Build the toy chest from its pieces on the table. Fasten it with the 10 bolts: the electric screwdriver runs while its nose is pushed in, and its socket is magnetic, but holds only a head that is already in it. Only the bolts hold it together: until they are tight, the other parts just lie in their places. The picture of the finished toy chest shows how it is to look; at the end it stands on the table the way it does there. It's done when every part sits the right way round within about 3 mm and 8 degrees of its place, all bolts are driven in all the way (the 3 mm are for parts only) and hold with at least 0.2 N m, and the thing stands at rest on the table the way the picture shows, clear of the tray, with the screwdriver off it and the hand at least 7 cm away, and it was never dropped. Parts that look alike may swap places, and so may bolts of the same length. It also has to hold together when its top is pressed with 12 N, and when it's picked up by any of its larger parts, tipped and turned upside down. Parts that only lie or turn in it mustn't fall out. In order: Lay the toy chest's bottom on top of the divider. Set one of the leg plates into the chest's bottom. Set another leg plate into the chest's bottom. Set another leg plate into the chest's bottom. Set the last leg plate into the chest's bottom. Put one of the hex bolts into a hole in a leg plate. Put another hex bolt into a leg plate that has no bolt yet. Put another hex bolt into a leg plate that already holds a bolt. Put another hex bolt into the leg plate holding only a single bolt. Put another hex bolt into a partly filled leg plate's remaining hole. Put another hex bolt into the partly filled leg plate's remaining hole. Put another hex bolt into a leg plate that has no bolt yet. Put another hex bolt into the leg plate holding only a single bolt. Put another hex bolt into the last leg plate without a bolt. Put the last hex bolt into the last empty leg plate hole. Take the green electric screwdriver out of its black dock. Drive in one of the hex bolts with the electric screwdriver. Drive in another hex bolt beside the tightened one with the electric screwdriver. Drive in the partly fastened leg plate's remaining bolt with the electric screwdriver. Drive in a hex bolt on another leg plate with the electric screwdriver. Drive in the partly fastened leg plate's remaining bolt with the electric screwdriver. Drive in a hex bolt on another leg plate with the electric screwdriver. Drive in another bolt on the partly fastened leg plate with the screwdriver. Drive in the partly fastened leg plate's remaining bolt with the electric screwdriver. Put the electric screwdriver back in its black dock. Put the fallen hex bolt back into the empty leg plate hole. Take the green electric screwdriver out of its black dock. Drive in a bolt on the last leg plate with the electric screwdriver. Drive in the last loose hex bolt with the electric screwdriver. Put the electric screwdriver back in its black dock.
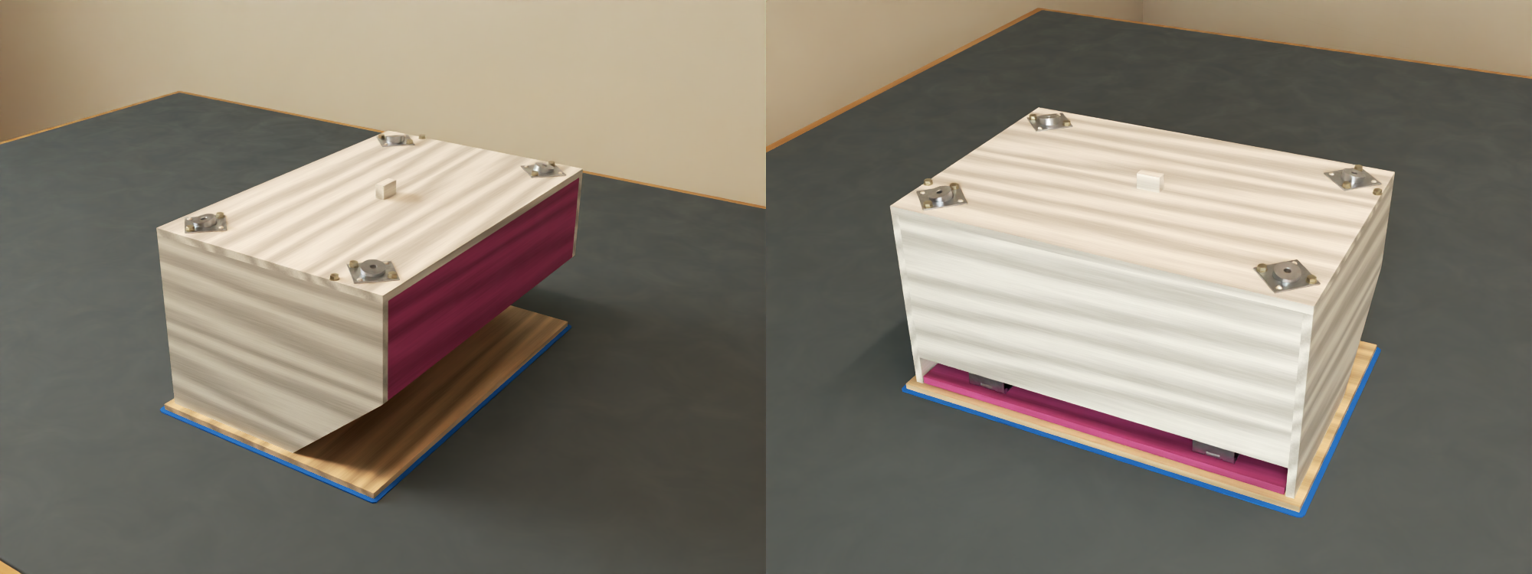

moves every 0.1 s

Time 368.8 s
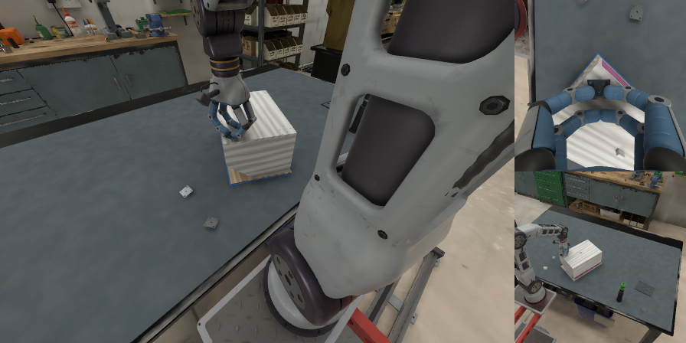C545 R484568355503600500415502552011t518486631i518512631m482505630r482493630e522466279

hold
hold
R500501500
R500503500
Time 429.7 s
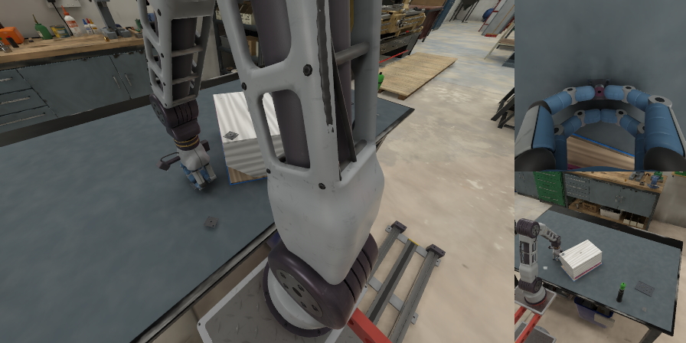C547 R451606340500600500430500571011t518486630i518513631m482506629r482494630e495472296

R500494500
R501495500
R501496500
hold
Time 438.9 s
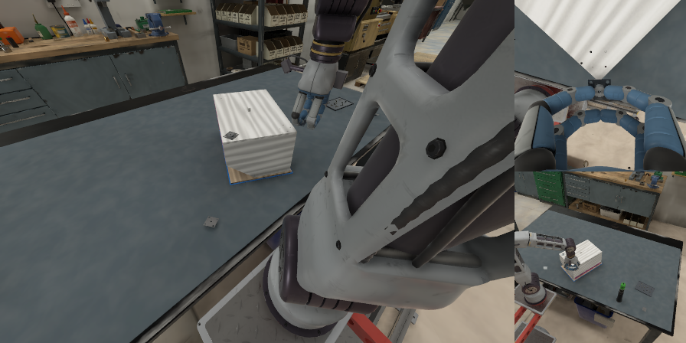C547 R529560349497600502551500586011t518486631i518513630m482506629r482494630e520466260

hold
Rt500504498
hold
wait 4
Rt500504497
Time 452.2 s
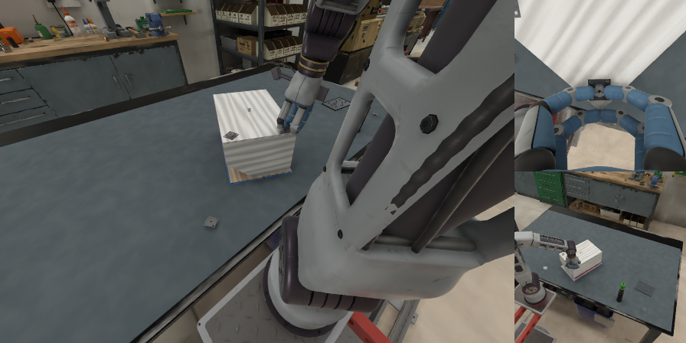C547 R520566354486599507551501586011t518486631i518513630m482506629r482494630e521465264

hold
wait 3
Ri500494497
hold
hold
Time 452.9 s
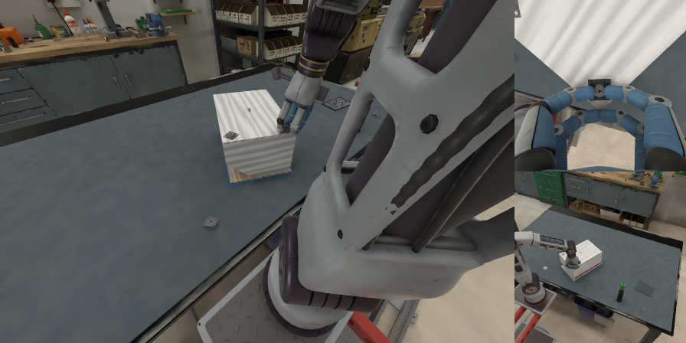C547 R520566354486599507551501586010t518486631i518513631m482506629r482494630e521465264

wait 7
R500501500
R500503500
R500504500e500505501
R500503500
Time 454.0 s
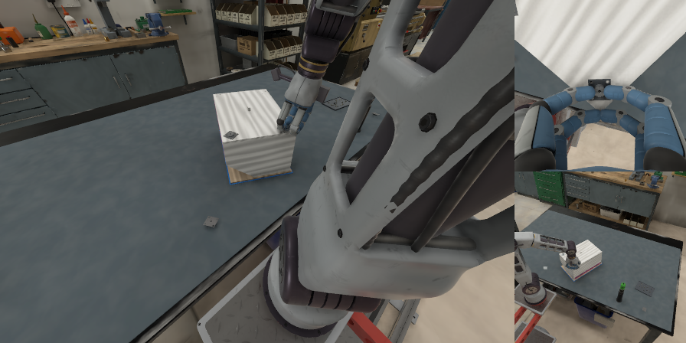C547 R520567354486599507551501586011t518486631i518513631m482506629r482494629e521465265

hold
hold
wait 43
Rt500503499i500496498m500497499r500503499
Rt500501500i500498500m500499500r500501500
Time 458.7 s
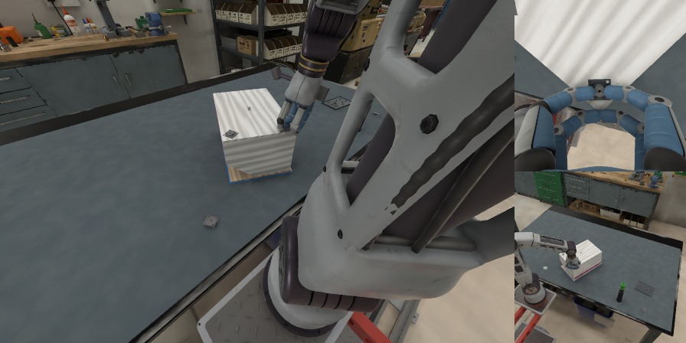C547 R520566354486599507551501586011t518486631i518513631m482506629r482494629e521465264

Rt500499500i500501500m500501500r500499500
hold
Rt500498500i500502500m500501500r500499500
Rt500497500i500504500m500506501r500494501
Rt500495500i500506500m500510501r500489501
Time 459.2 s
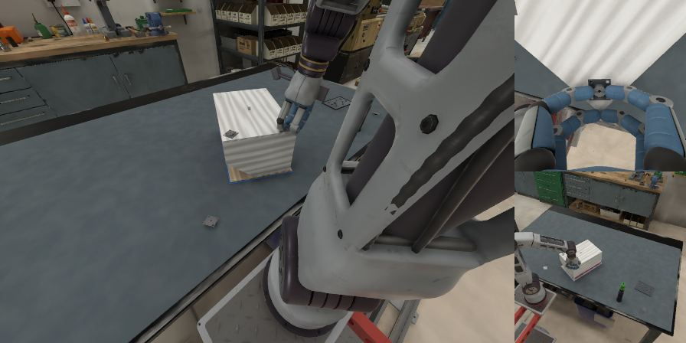C547 R520566354486599507551501586014t518484631i518515631m482508629r482492629e521465264

Rt500495500i500507500m500514501r500487501
Rt500497500i500504500m500512501r500489501
Rm500505500r500495500
Rr500499500
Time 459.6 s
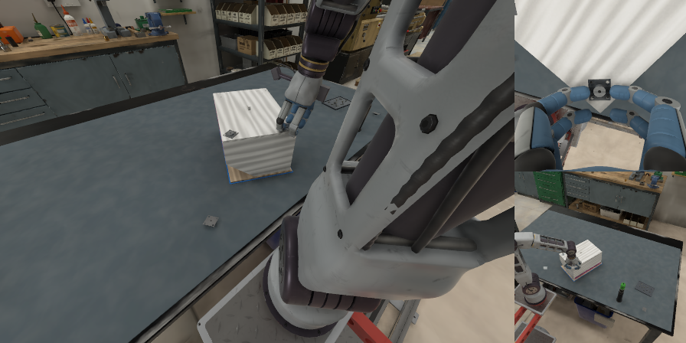C547 R520566354486599507551501586025t518479631i518520631m482521630r482479630e521465264

Rm500499500
Rm500499500
Rm500499500
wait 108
R500498500
R500496501
R500492501
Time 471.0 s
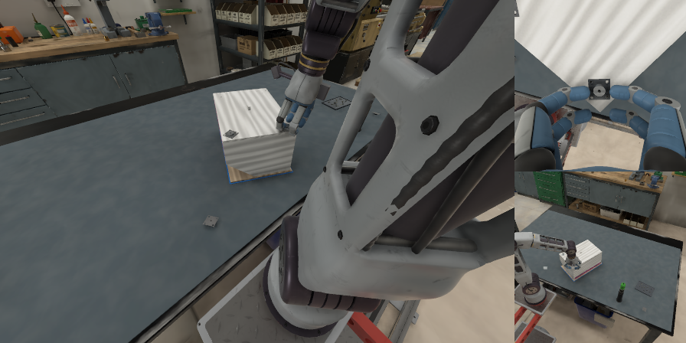C547 R520565354486599507551501586025t518479631i518520631m482520630r482480630e521465264

R499489499
R496485495500499500500
R491481491499498499500
R482480484499497498500
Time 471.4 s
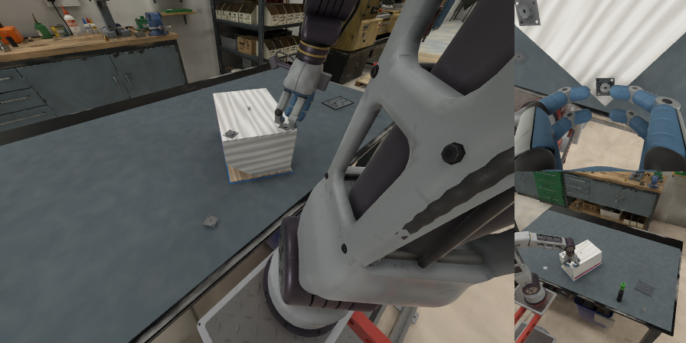C547 R518559352487599506550501587025t518479631i518520631m482520630r482480630e521466260

R474483476499497498500
R467491469499496498500
R463499466498496498500m500501500
R461506464498496498500
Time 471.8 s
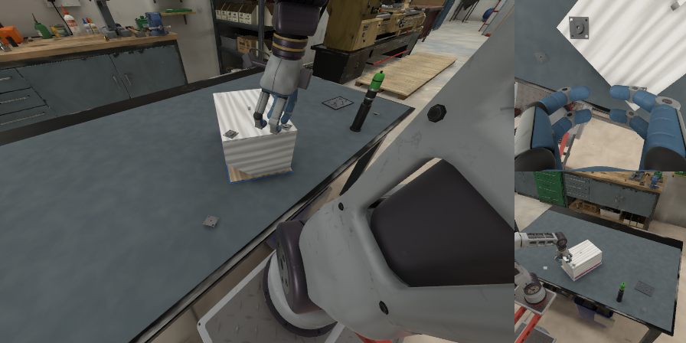C547 R504556339490599504545501589025t518480631i518520631m482521630r482480630e524467248

R461510464498496498500r500499500
R461512464498496498500
R462514465498496498500
R462516464498496499500
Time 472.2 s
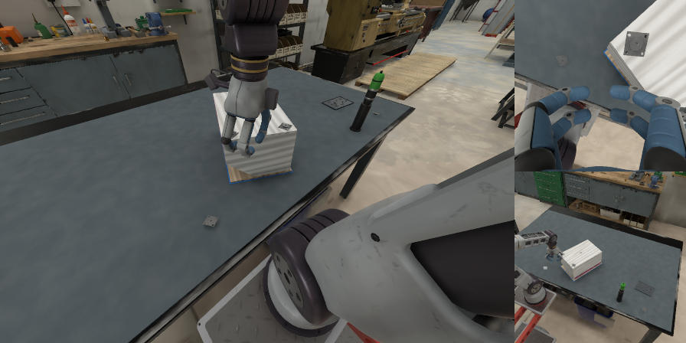C547 R489561325494600502541501591025t518480631i518520631m482521630r482479630e534469244

R461518464498496499500t500499499i500501499
R462519464498496499500
R462520464498497499500t500499500i500501500
R462521464498497499500
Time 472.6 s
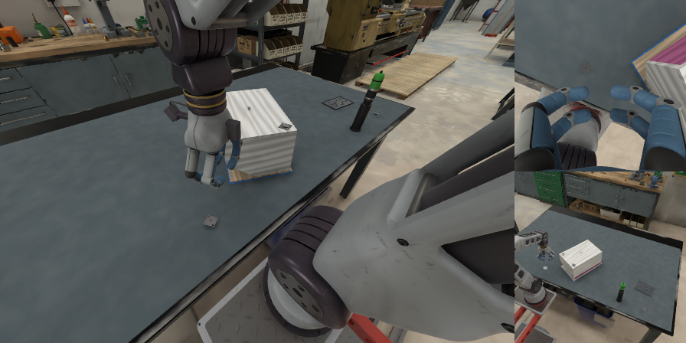C547 R474568310497600500536501593027t518478630i518521630m482521630r482479630e541469251

R462522464498497499500t500499500i500501500m500501500r500499500
R464523465498496499500
R465524465498496499500t500499500i500501500m500501500r500499500
R464526466498496499500m500501500
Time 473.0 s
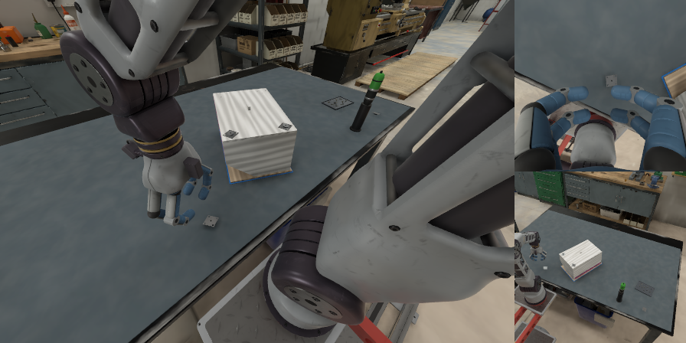C547 R460578296500600498531502595028t518478630i518522630m482522631r482478631e535466263

R464527467498497499500
R463527468498497499500
R464526468498497499500i500501500r500499500
R468527470498497499500
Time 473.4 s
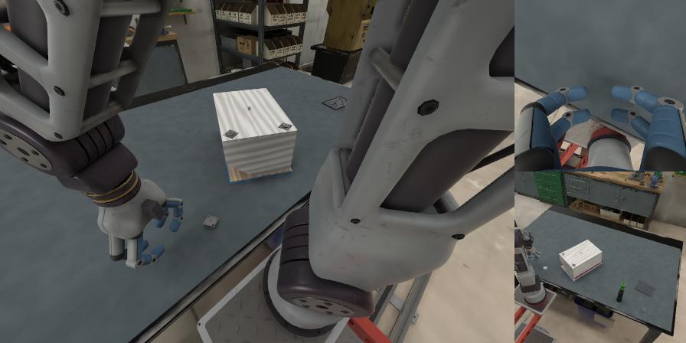C547 R446588283503600497527502596029t518477631i518523631m482523631r482477631e518465271

R473526474498497499500
R480522482499498499500
R486518488499498499500
R492511494
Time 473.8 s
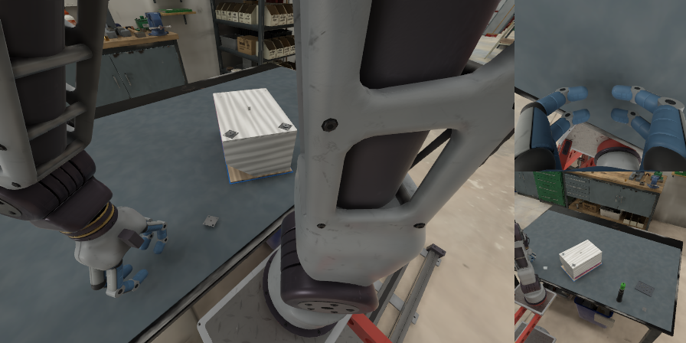C547 R438596276505600496524503597030t518477631i518523631m482523631r482477631e503467272

R496507497
hold
hold
hold
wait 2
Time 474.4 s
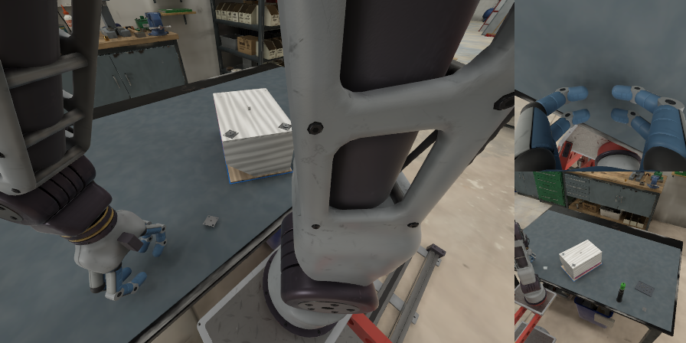C547 R438597276504600495524503597030t518477631i518523631m482523631r482477631e501467272

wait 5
B500493500
B500479500
B500463500
B500449500
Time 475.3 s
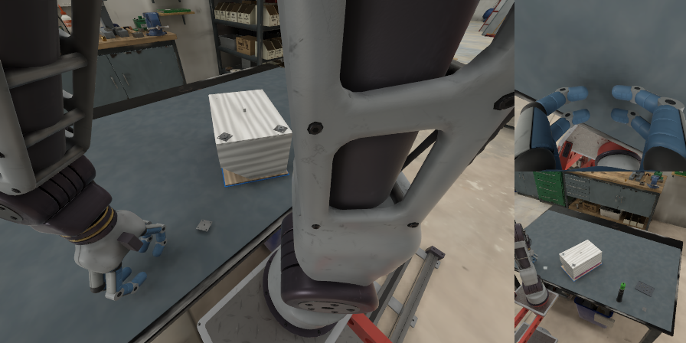C546 R444598283505600495524503597030t518477631i518523631m482523631r482477631e507468279

R500500500 B500441500
B500437500
B500440500
B500447500
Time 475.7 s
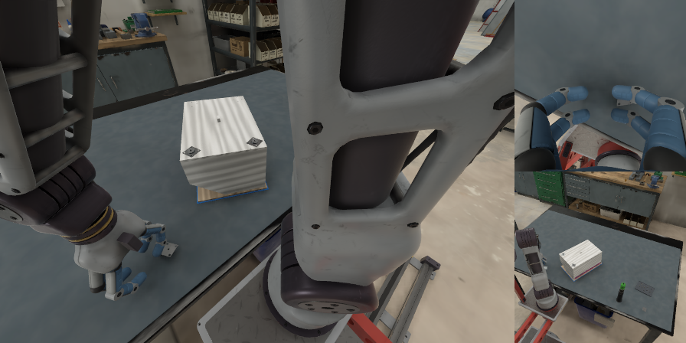C546 R446602278504600495524503597030t518477631i518523631m482523631r482477631e509472275

B501459500
B501474500
hold
hold
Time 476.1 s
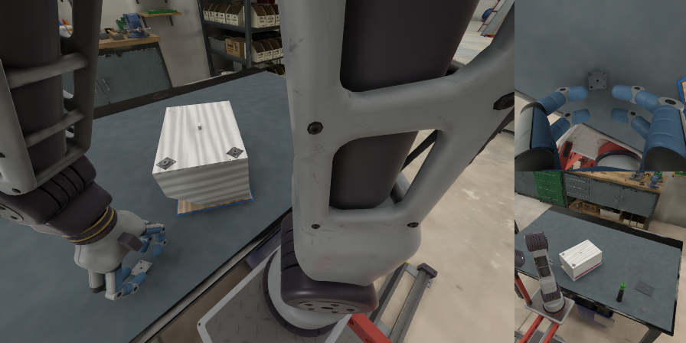C545 R441597281504600495526504597030t518477631i518523631m482523631r482477631e504467277

hold
hold
hold
hold
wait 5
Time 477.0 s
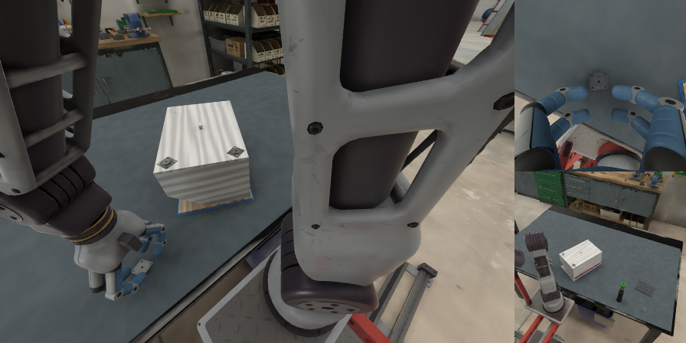C545 R441597281504600495526503597030t518477631i518523631m482523631r482477631e504467277

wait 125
R500501500
R500504501
R500507501
R500511502
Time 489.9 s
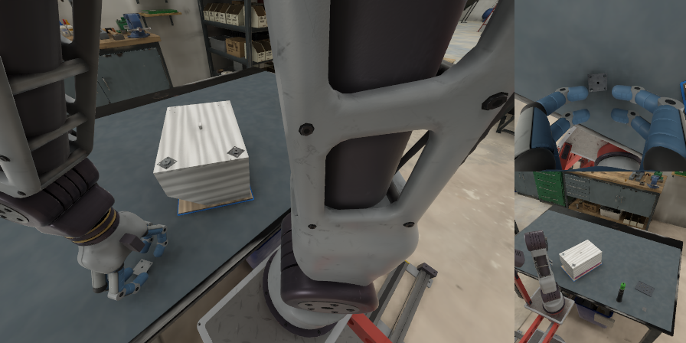C545 R441599282504600495526503597030t518477631i518523631m482523631r482477631e503467277

R500511501
R500510501
R501507500
R501505500
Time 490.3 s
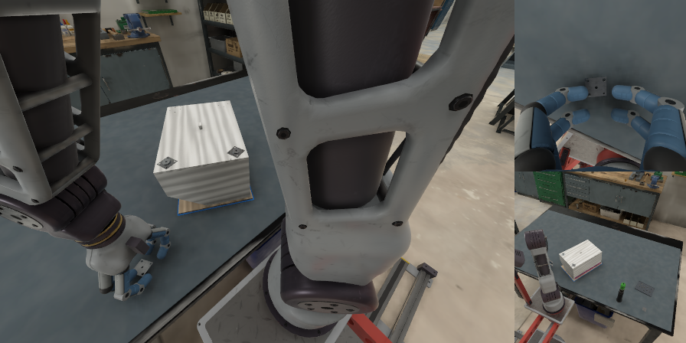C545 R441603282504600495526503597030t518477631i518523631m482523631r482477631e499468277

R501503500
R500503500
R500503500
R499503500
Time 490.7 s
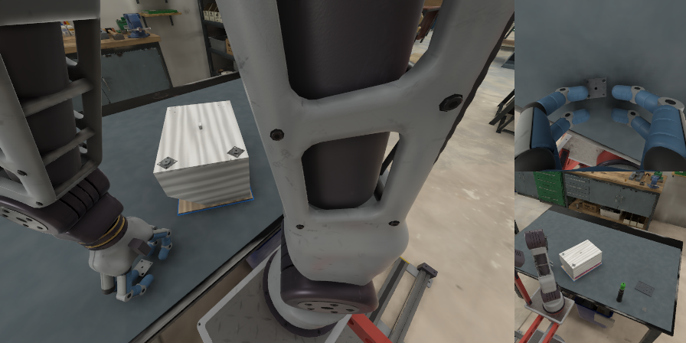C545 R441604282504600495526503597030t518477631i518523631m482523631r482477631e498468278

R499502499
R499502499
R500502498
R500503499
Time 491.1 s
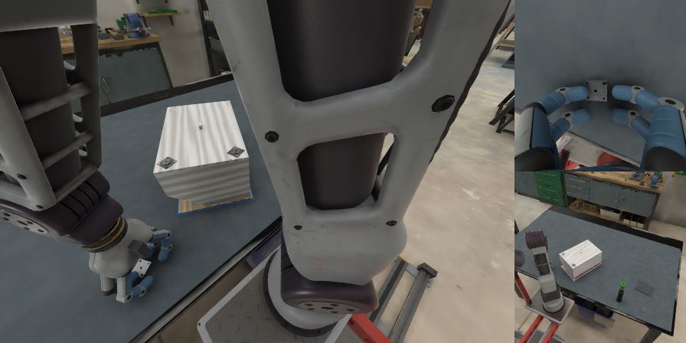C545 R441605281504600495526503597030t518477630i518523631m482523631r482477631e497468277

R500502499
R500502500
Ri500499500r500501500
R500501500
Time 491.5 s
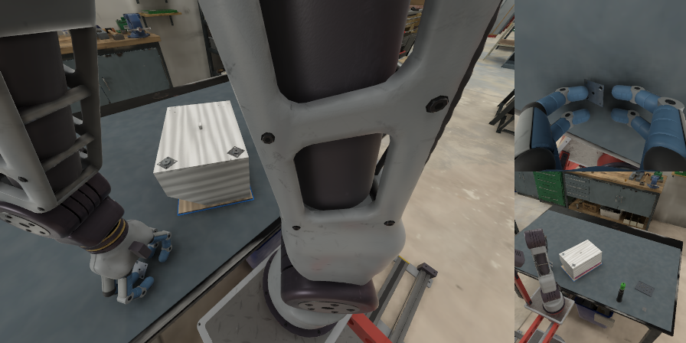C545 R441605281504600495526503597029t518477630i518522631m482523631r482477631e497468277

hold
R500501498t500501500m500499500
Rt500504499i500494498m500494498r500506498
R499500497
R499500497t500503499m500495498
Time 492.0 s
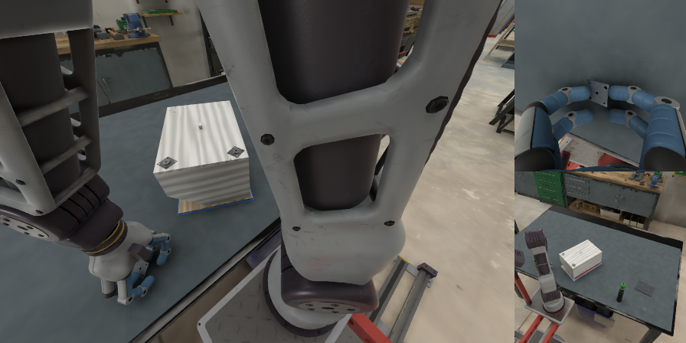C545 R441606280504600495526503597021t518481630i518518629m482518629r482482629e496469277

R499500497t500503499i500496499m500496499r500504499
R499500497t500504499i500496499m500495499r500504499
R499498497t500504499i500495498m500495498r500505498
R499496496t500504499i500494498m500494498r500506498
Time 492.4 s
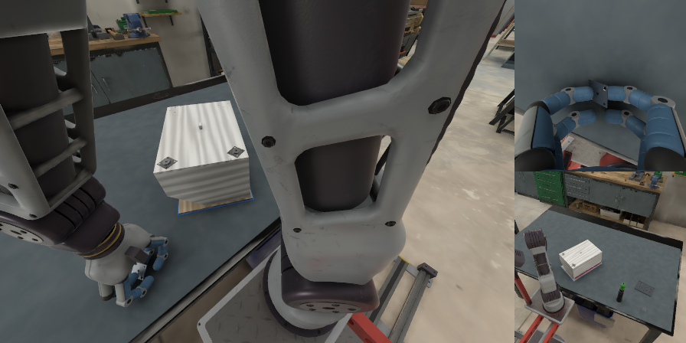C545 R441605279504600495526503597012t518485628i518513628m482513627r482487628e496469277

R499495496t500498502i500504503m500504503r500496503
R499495495
R499496495
R499496494
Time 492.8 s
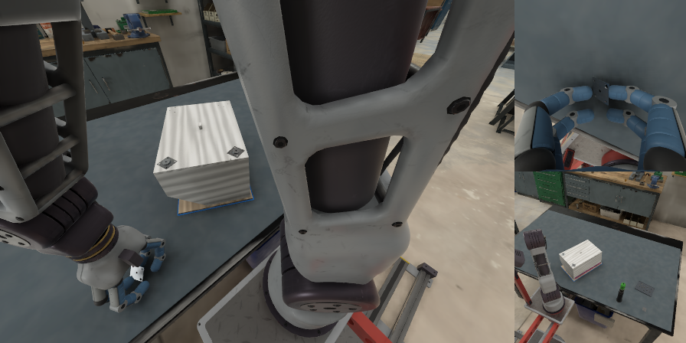C545 R440603277504600495526503597018t518483630i518517631m482517631r482483631e498468276

R498497493
R498497492
R497499492
R497499492
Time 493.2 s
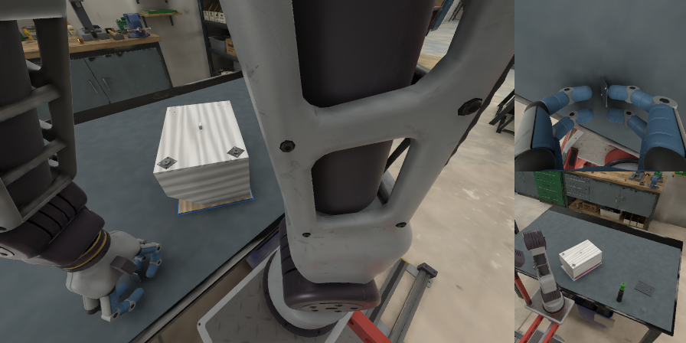C545 R439602274504600495526503597019t518482631i518518631m482517631r482482631e498468275

R498500491m500501500
R499500491m500501500
R499500492t500499500i500501500m500502500r500499500
R498499494
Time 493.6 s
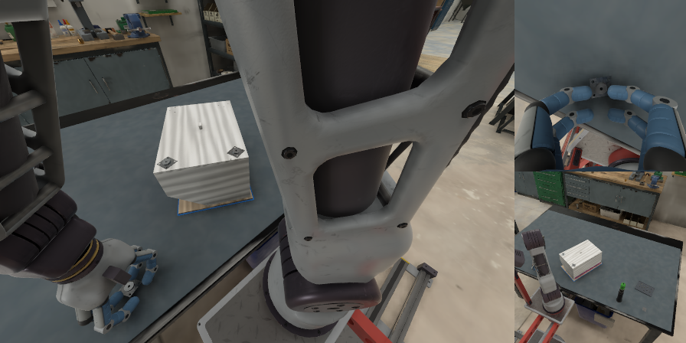C545 R438602271504600495526503597020t518482631i518518631m482518631r482482631e498468274

R499497496t500499500r500499500
R500495497
R500495499
hold
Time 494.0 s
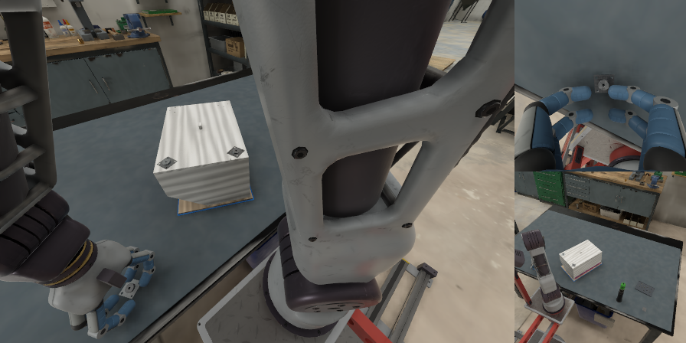C545 R438601270504600495526503597021t518481630i518518631m482519631r482481631e499468274

R500500500
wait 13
R500499500500498500500
R499499501500494501500
R498498502500485501500
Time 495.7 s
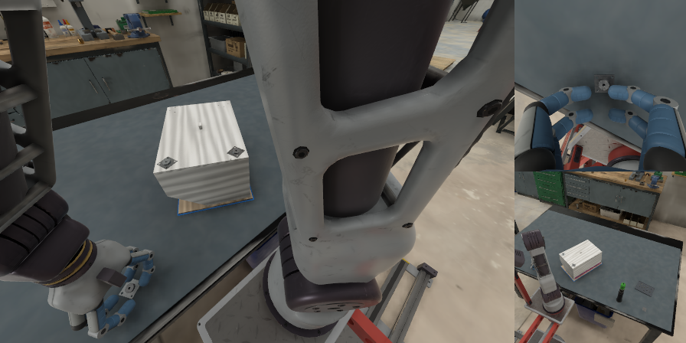C545 R438600270504600495522504597021t518481630i518518631m482519631r482481631e499468274

R498498504500477502500
R498497505500470502500
R498497506500465502500
R498497507500462502500
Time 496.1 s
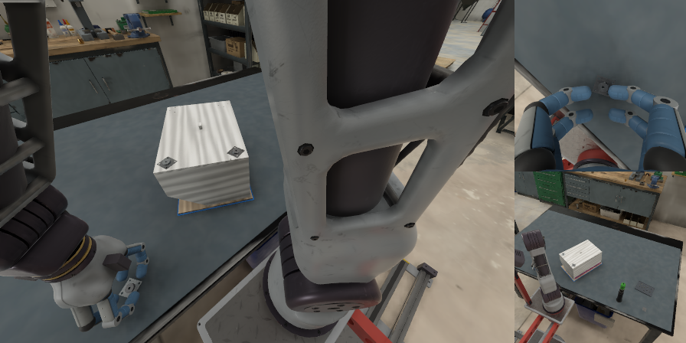C545 R437599272503600497484504599021t518481630i518518631m482519631r482481631e500468274

R498498507500461502500
R498498507500462502500
R498499507500462502500
R498500507500462502500
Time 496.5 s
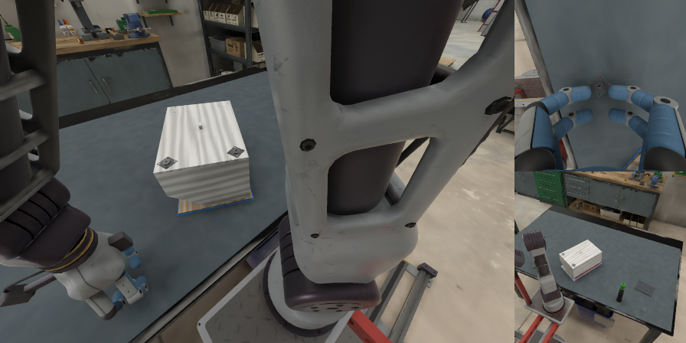C545 R436599275501600498435502576021t518481630i518518631m482519631r482481631e501467275

R497501507501462501500
R497501506501465501500
R498502505501470501500
R499502503501479501500
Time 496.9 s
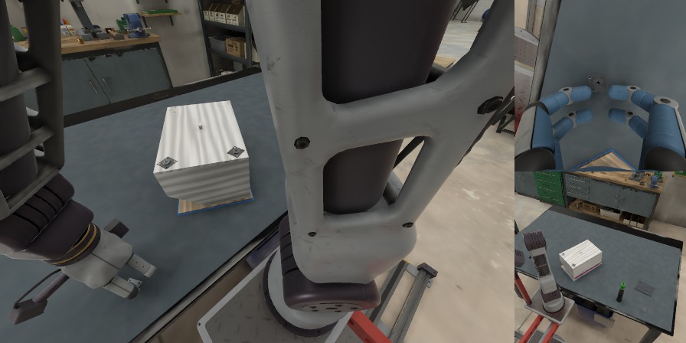C545 R435599277500600500407500537021t518481630i518518631m482519631r482481631e500468275

R500502501500487500500
R500501500500494500500
hold
hold
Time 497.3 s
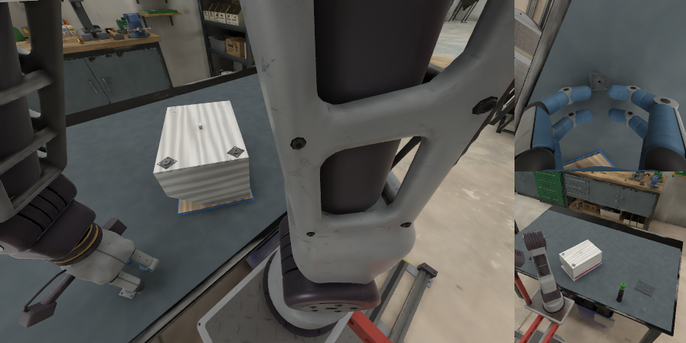C545 R435600278500600500403500526021t518481630i518518631m482519631r482481631e500468275

R500500500500500500500
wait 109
R500502500
R500504500m500499500
R500507499500499500500
R500509498
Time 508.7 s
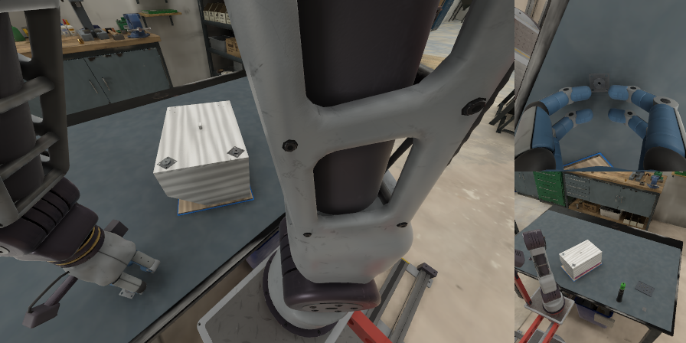C545 R435602277500600500403500525021t518481631i518518631m482518631r482481631e498468275

R501510497
R500510498
R500508499500499500500
R500505500
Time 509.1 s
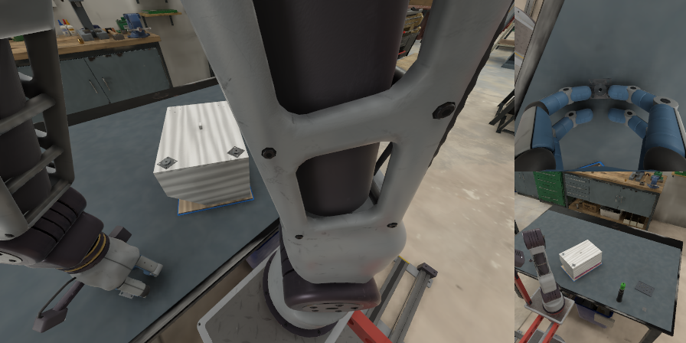C545 R435605277500600500403500524021t518481631i518518631m482518631r482481631e495469275

R500502500
hold
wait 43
Rt500502500i500497500m500498500r500502500
Rt500505500i500495500m500495500r500505500
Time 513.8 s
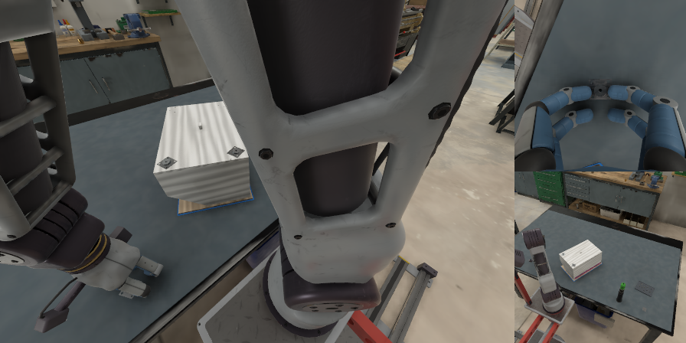C545 R435606277500600500403500524019t518482630i518517631m482517631r482482631e495469275

Ri500495500m500495500r500505500
Rt500504500i500495500m500495500r500505500
Rt500503500i500495500m500495500r500505500
Rt500498500i500499500m500495500r500505500
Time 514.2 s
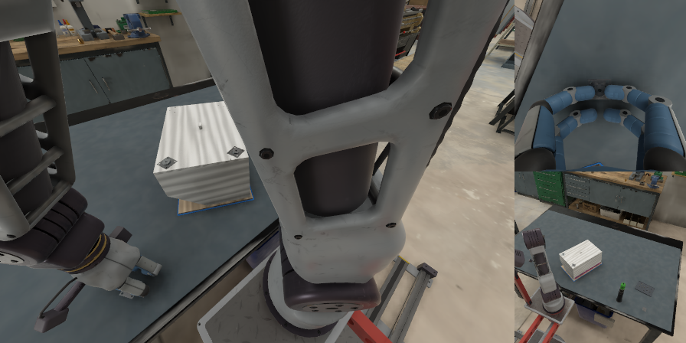C545 R435605277500600500403500524012t518486631i518514632m482511631r482488631e495469275

Ri500500499m500495500r500505500
Rm500495500r500505500
Rm500495500r500505500
Rt500504499i500495498m500498498r500503498
Rt500506498i500492497m500496496r500505496
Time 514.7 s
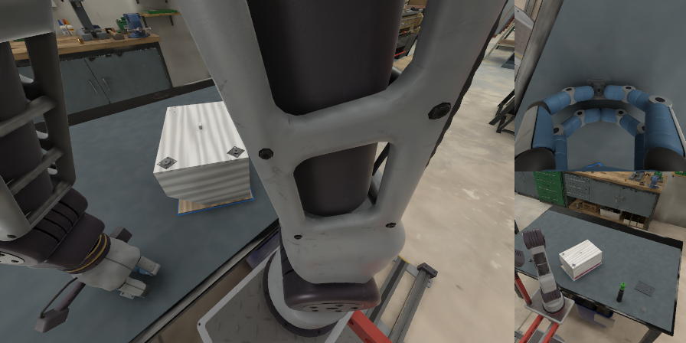C545 R435606277500600500403500524011t518485630i518513631m482506630r482494630e495469275

Rm500495496
hold
Rm500496498
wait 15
R500500500
R500498500
R500496500
R499494500
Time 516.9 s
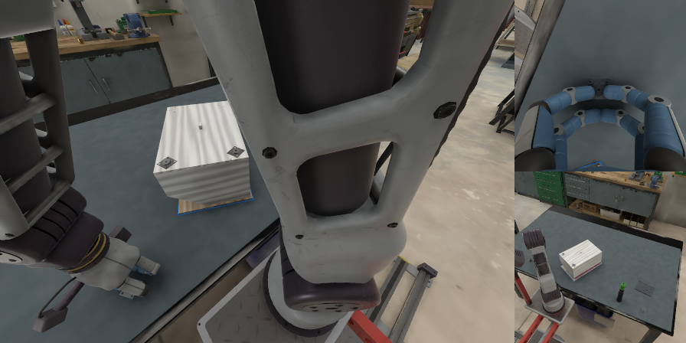C545 R435605277500600500403500524011t518486631i518512631m482506630r482494630e495469275

R500493500
R500494500
R501495500
hold
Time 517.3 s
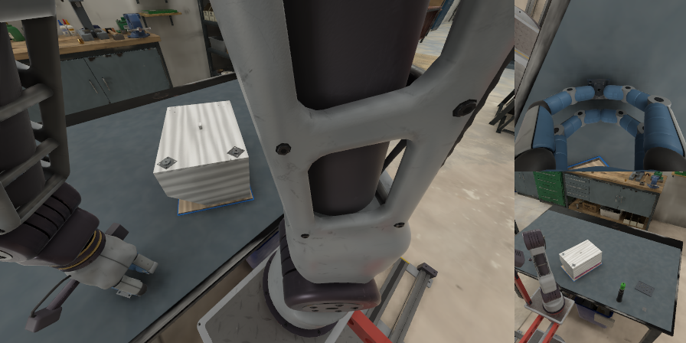C545 R435602277500600500403500524011t518486631i518512631m482506630r482494630e498468275

hold
hold
hold
hold
hold
hold
hold
hold
hold
hold
Ri500493496
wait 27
Rt500504498
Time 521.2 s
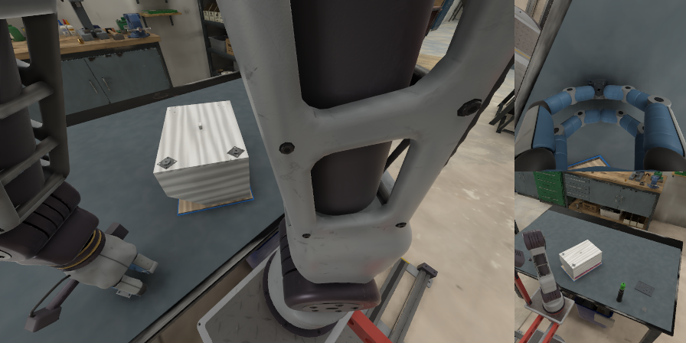C545 R435602277500600500403500524011t518486631i518512631m482506630r482494630e498468275

hold
hold
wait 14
R499499500
R499497501500501500500
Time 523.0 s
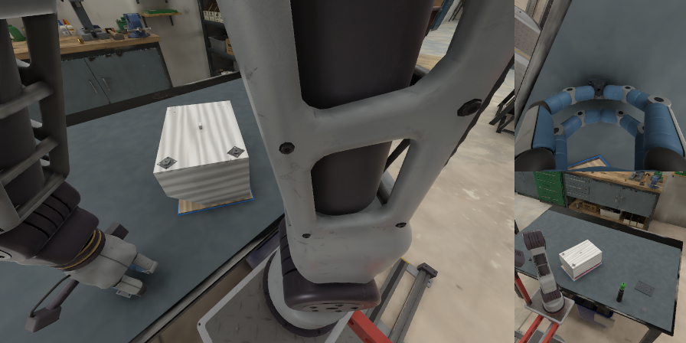C545 R435602277500600500403500524011t518485631i518512631m482506630r482494630e498468275

R498493503500503500500
R495486507500507500500
R490480513500511500500
R484474521500516500500
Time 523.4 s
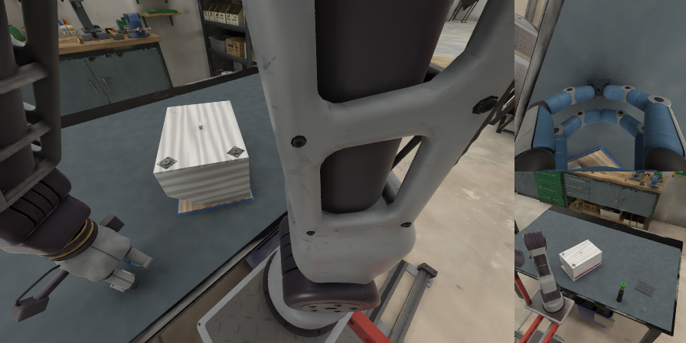C545 R433597279500600500405500533011t518485631i518512631m482506630r482494630e500467276

R482472528500520500500
R483470533500522500500
R485471537500523500500
R487473540500523500500
